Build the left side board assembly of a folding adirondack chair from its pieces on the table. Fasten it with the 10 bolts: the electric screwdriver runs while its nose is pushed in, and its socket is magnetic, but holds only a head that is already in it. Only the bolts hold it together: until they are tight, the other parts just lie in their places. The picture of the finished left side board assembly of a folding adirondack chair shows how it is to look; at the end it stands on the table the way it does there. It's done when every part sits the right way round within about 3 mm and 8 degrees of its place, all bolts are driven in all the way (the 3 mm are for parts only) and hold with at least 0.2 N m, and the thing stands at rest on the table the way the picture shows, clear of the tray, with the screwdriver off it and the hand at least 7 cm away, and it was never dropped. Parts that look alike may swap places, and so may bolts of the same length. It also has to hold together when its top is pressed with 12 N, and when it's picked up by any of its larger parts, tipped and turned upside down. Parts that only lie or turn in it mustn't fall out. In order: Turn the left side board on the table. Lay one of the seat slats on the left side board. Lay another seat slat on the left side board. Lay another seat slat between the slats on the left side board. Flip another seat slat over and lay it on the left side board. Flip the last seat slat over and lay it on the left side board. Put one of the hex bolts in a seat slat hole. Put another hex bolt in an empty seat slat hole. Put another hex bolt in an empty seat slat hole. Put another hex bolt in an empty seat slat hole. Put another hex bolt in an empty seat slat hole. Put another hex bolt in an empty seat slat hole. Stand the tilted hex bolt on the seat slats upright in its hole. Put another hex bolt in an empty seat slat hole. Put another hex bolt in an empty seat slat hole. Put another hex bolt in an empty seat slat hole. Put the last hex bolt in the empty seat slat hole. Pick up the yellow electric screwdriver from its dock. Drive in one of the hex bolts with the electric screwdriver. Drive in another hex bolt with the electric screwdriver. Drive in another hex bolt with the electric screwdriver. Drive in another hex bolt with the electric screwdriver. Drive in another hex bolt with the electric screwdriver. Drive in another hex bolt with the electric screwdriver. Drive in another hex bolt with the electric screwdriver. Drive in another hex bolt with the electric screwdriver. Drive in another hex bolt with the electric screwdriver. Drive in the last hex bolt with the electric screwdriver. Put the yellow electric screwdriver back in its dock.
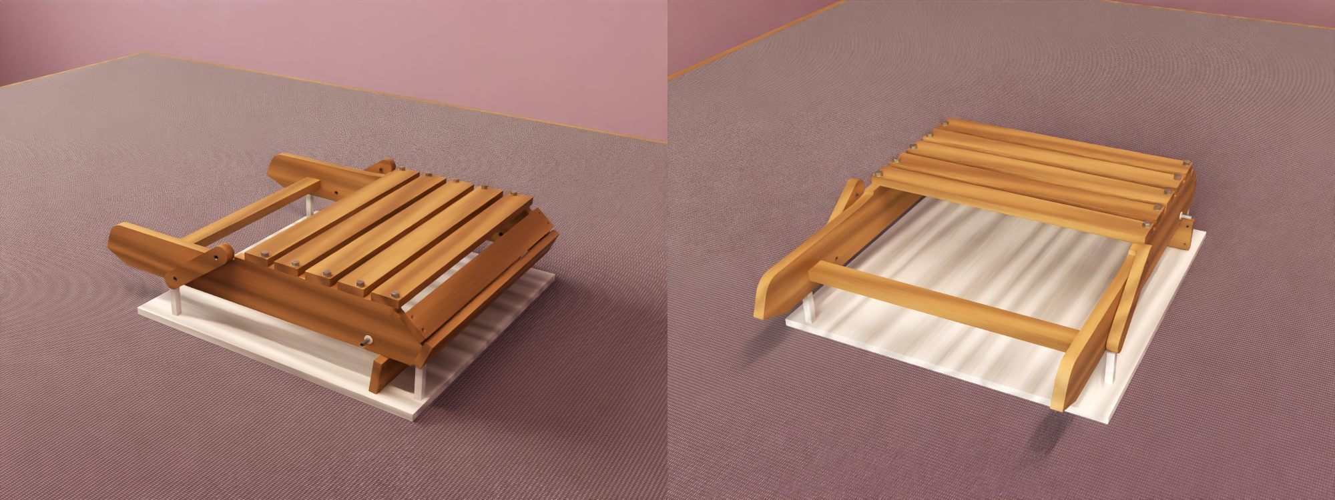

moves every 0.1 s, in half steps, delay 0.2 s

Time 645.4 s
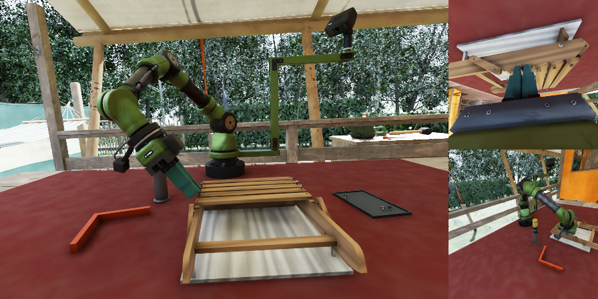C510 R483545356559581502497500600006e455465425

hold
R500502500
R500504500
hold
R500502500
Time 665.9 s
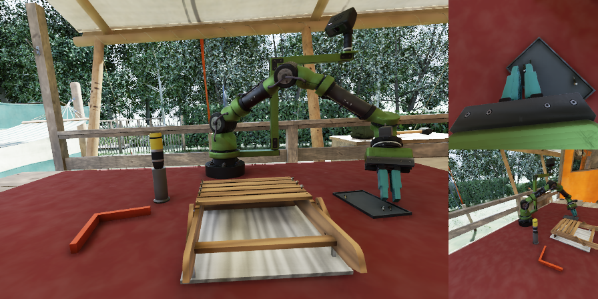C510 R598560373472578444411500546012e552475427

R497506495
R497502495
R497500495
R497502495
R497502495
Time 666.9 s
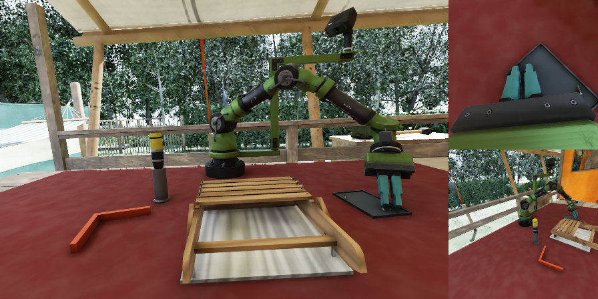C510 R596563370471576442411500545012e552476427

hold
hold
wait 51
R500496500
R496490499503500499500
R484480497505504497500
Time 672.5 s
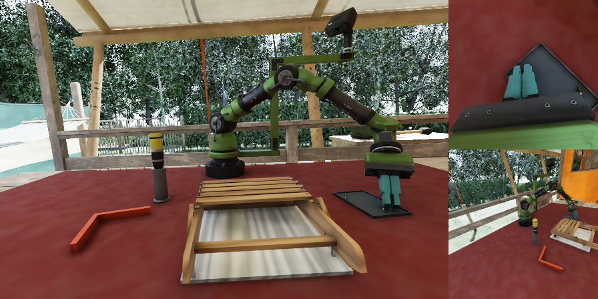C510 R596563370471576442411500545006e552476427

R471472493510510495500
R451466488516516490500e451464476
R433464487521522488500
R423466485524526485500
R419470484525526483500
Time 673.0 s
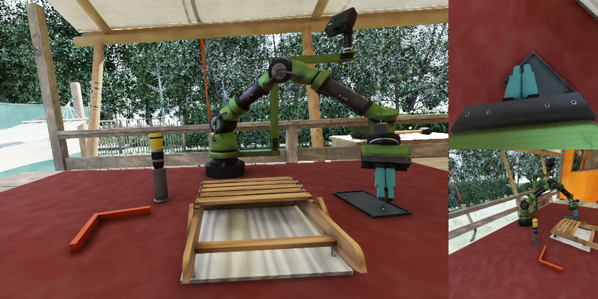C510 R590557369471582450414500551006e545470424

R418470482523526482500
R418470482523526482500
R418470482521526480500
R417470484521528480500
R417470484520528477500
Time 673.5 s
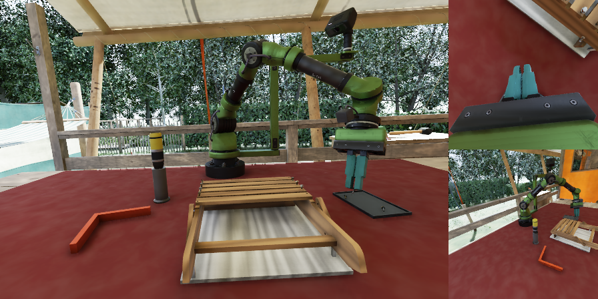C510 R570549365476593473427501568006e524459419

R417472484518526476500
R415476483516526476500
R414484485517526474500e422492502
R414492485515528473500
R413498482513528473500
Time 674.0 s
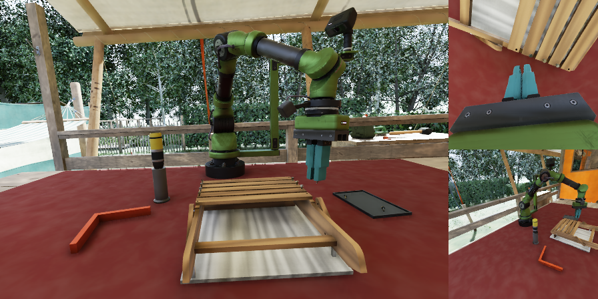C510 R547541360493600495447501585006e504453419

R413500484511528472500
R413502484511526472500
R411502484510526470500
R408500485508528469500
R406498484504530468500
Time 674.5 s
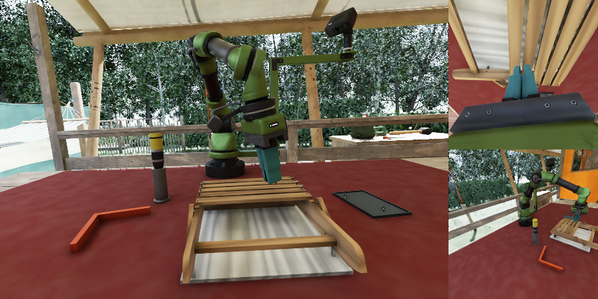C510 R521539356522597506473500596006e483454420

R406500484502530467500
R409504483502530467500
R414506485502528469500
R428510487500522475500
R446516491497516482500
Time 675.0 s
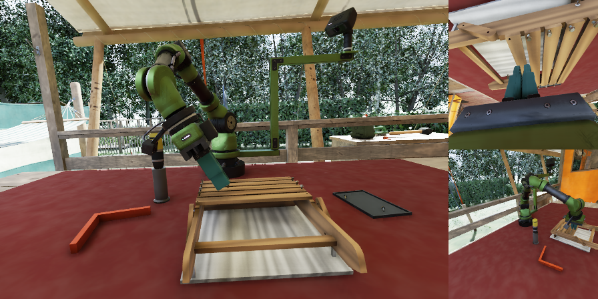C510 R496540352552585500500500600006e463460423

R466516493499510489500
R484514497499506496500
R496510499
R500504500500500500500
hold
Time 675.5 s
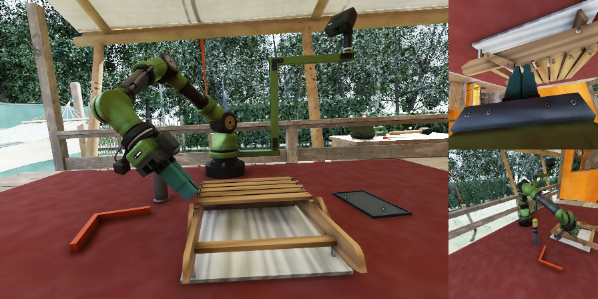C510 R483543350564576491514500599006e453466425

hold
hold
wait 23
R499504502
R499506502
R500506500
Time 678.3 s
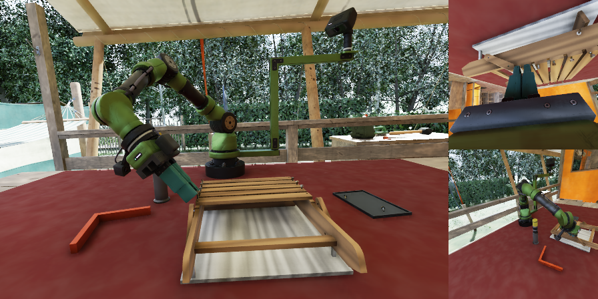C510 R483544350564576491514500599006e453467425

R500506500
R500508500
R500508500
hold
hold
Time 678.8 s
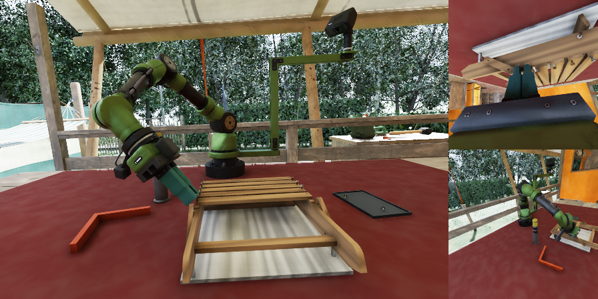C510 R483545350564576491514500599006e452467425

hold
hold
hold
hold
hold
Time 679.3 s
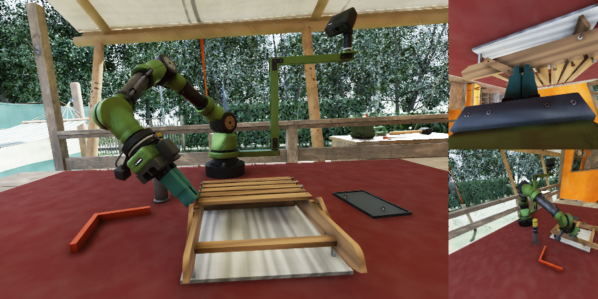C510 R483546350564576491514500599006e452467424

hold
hold
hold
hold
hold
hold
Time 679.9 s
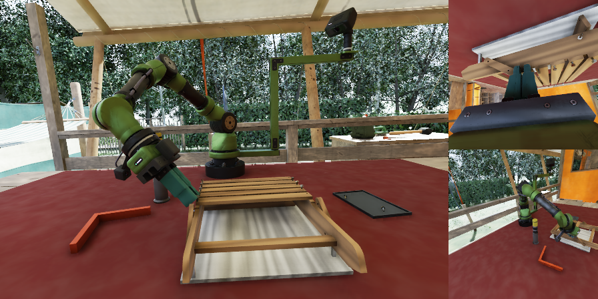C510 R483546350564576491514500599006e452467424

hold
hold
hold
hold
hold
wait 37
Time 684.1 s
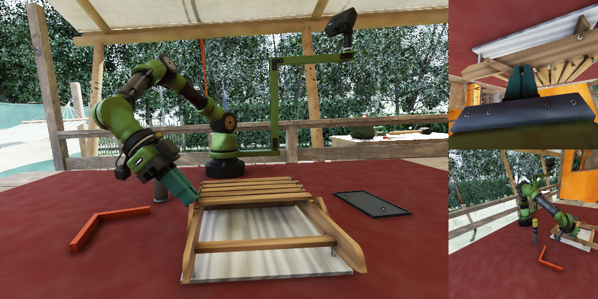C510 R483546350564576491514500599006e452467424

hold
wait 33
R500502500
R500504500500500500514
R500502500500500500506
hold
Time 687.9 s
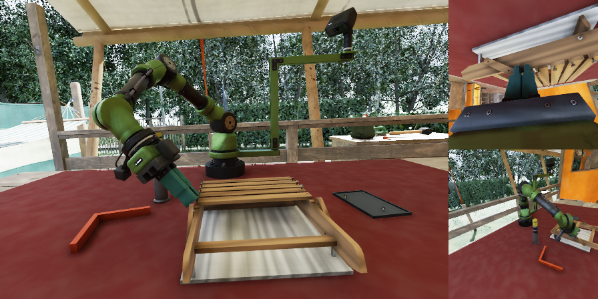C510 R483546350564576491514500599006e452468424

hold
R500498500
R500492500
R504486501
R513478504501502503500
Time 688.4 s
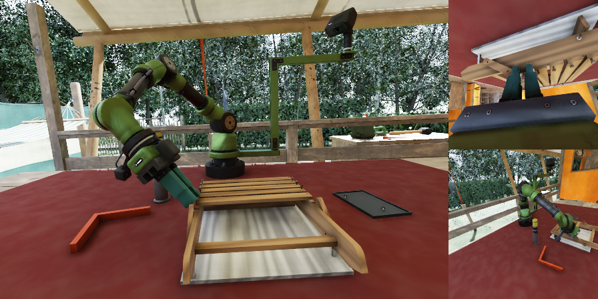C510 R483546350564576491514500599012e452468424

R528474511503504505488
R546478521501506509500
R562484529502508513500
R577492534503508516500
R585500536503510516500
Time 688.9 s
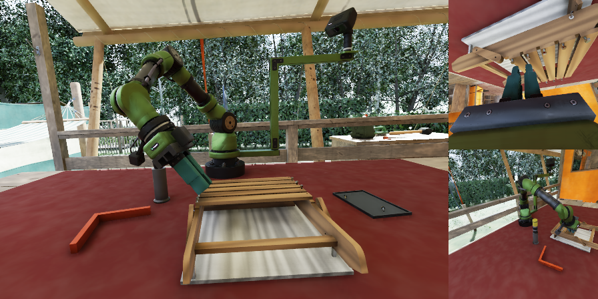C510 R491540353560579489518500598004e456461428

R586502539505510518500
R584502538505510518500
R584500538505512516500
R584500538505512516500
R586500539505510516500
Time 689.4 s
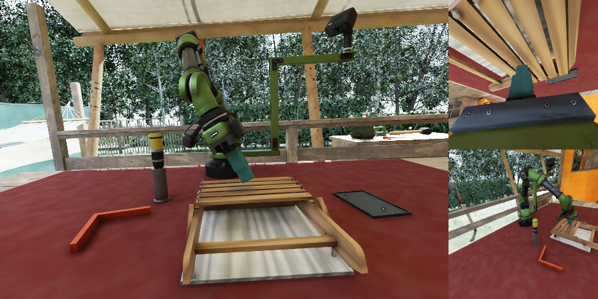C510 R514540363545589488527500596000e473447433

R586502539505510516500
R586502539507510517500
R586504539507510517500
R586508539507512517500
R584514538508512515500
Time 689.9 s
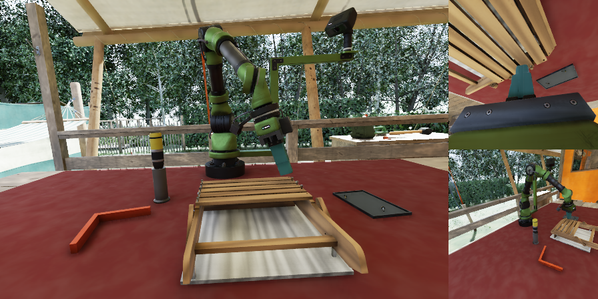C510 R538541373529595489537500593000e491442437

R581524535508510515500
R579534534508510515500
R579542536508510515500
R577548534506510513500
R576550533506510513500
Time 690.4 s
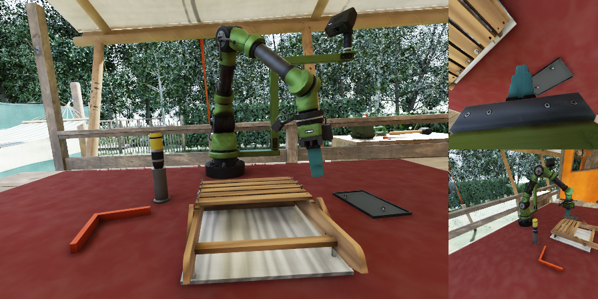C510 R560547383513599494546500589000e507444433

R570548531506510513500
R559542525505508510500
R544534519504506506500
R525524512503504503500
R513514506
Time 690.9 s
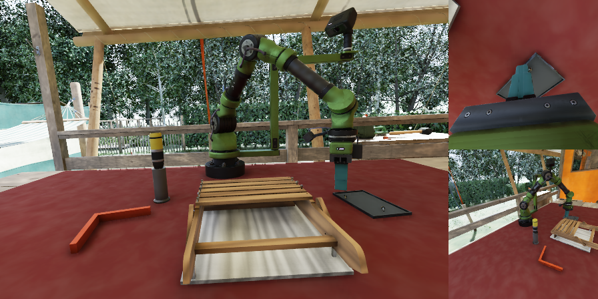C510 R579560391501600499553500585000e525454426

R506504502
hold
hold
R500500500
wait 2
R500502500
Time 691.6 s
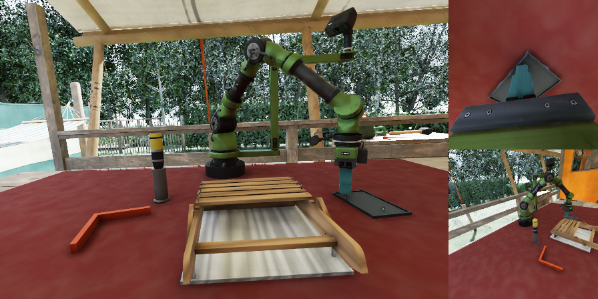C510 R581562392500600500554500584000e529457425

R500504500
R500506500
R500508500
R498506499
R498504499
R500502500
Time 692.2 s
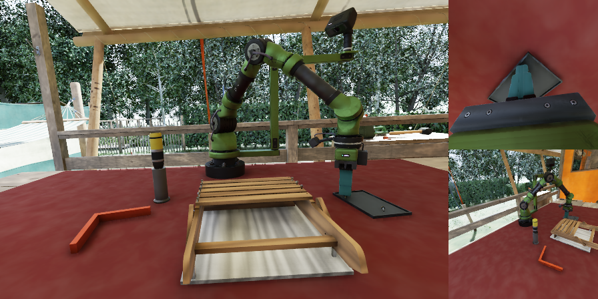C510 R581563392500600500554500584000e529457424

R503502499
R506502496
R508502496
R508502496
R506502496
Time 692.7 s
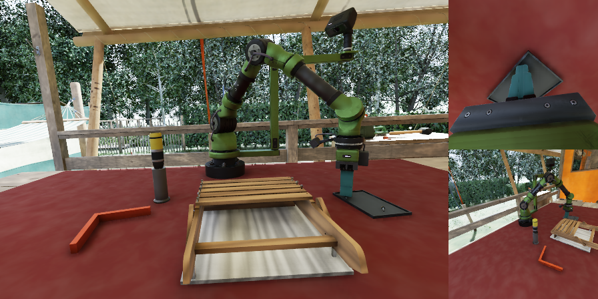C510 R582564391500600500554500584000e530458424

R503502497
hold
hold
hold
hold
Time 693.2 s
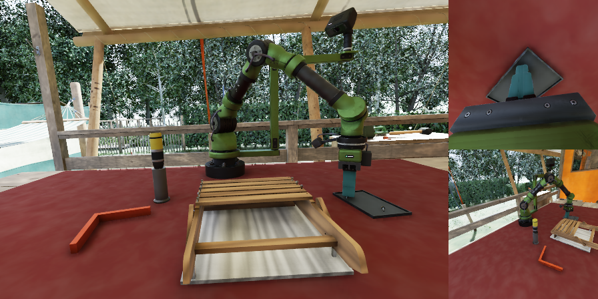C510 R583564391500600500554500584000e530459423

hold
hold
hold
hold
hold
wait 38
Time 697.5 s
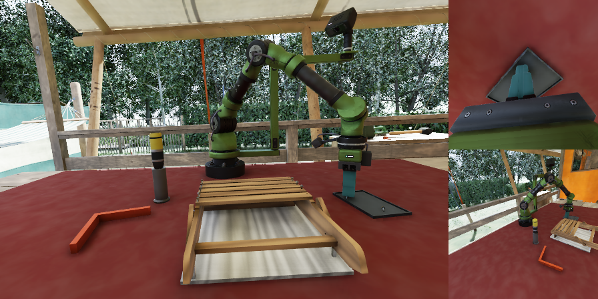C510 R583564391500600500554500584000e530459423

hold
hold
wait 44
R500500500
R500498500
R500494500
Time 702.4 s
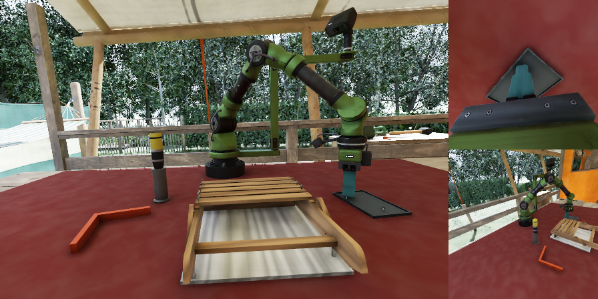C510 R583564391500600500554500584000e530459423

R500488500502498501500
R500484500501494503514
R502480501502484507513
R505480504505468512500
R504484506507450517500
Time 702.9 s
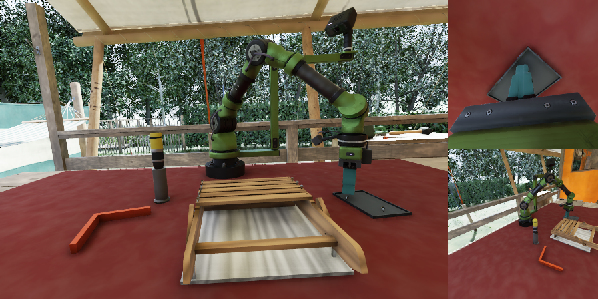C510 R583561391499600500553500585000e530458424

R506490508505438523500
R505494510504432527500
R505498510501428528500
R506498508497426528500
R506498508493426527500
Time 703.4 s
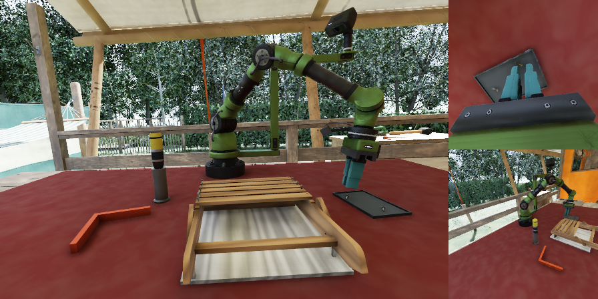C510 R584557393481598501508501600013e536462424

R505498510489426526500
R505498510486430525500
R506498508485438520500
R504498506489452515500
R503498503493468508500
